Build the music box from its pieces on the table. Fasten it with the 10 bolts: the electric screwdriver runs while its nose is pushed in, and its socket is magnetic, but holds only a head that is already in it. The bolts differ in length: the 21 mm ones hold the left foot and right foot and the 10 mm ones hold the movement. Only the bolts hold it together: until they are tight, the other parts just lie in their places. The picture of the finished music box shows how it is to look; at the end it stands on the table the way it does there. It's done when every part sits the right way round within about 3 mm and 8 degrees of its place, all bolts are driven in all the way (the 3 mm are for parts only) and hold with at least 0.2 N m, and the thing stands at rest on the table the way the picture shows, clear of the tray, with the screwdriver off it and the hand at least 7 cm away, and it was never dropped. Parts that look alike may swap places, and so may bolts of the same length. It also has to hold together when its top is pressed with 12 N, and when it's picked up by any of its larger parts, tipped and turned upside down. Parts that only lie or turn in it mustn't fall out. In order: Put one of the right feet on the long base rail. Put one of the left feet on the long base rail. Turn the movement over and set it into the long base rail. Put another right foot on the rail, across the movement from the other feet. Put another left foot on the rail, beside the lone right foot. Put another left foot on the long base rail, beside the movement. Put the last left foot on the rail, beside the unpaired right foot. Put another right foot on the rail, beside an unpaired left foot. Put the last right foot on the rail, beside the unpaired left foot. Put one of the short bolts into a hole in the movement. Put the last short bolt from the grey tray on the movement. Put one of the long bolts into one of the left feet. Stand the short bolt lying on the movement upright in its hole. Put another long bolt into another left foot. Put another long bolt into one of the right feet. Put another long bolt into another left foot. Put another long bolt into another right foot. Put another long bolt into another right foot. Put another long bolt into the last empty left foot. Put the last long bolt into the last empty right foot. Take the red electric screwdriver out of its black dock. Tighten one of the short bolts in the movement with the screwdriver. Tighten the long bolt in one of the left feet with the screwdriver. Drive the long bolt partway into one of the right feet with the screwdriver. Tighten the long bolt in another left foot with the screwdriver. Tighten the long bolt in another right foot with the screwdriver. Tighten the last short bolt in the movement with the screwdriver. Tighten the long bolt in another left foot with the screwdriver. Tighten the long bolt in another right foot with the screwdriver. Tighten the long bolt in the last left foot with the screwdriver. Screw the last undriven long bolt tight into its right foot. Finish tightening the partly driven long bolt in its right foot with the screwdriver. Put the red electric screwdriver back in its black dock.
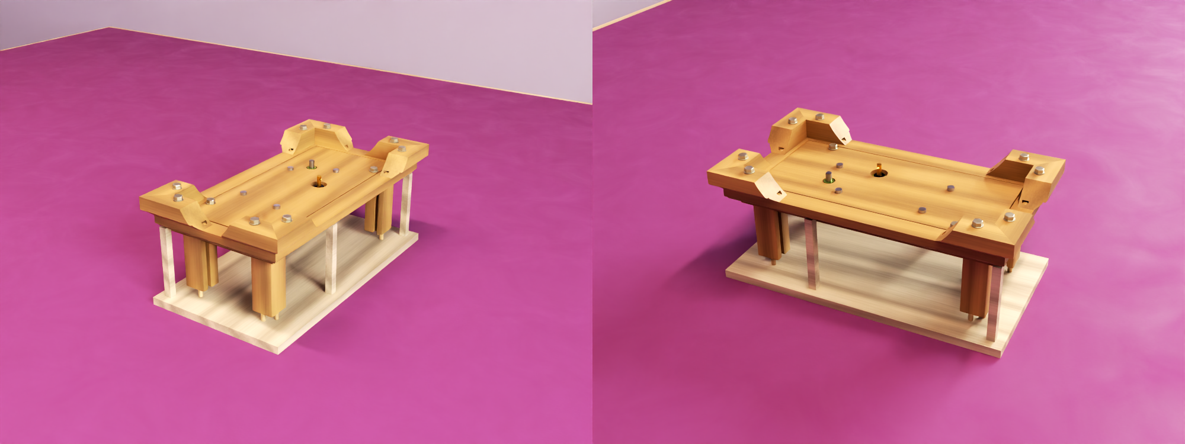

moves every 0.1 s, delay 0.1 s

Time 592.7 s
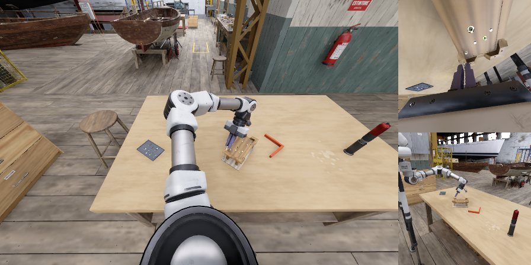C547 R538642355469587461572495430005e486562331 E500546

R500504500
hold
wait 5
R500500500
R500497500
R500496500
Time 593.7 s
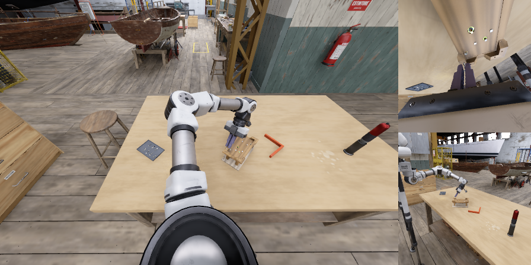C547 R538642355468587461572495430005e486562331 E500546

hold
hold
hold
Re499504500
hold
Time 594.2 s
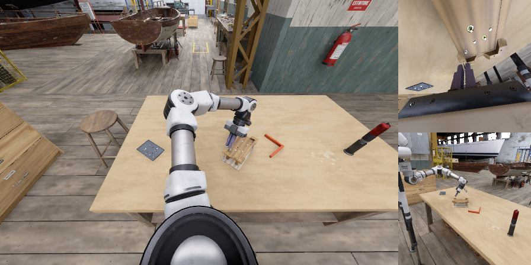C547 R538641355469587461572495430005e485561331 E500546

hold
hold
hold
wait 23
R500501500
R500502500
